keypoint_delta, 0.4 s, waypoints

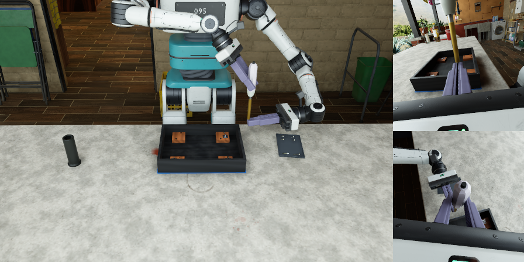R 200 523 1080, 60 76 -25, -38 0 -93, 28. L 208 681 1082, -99 10 -11, -11 0 99, 2. Base. Camera 781, 0 56 83, 100 0 0

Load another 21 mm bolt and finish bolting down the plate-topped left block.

R504500507483501457500501511 L497500513503499471506499481 B500500500
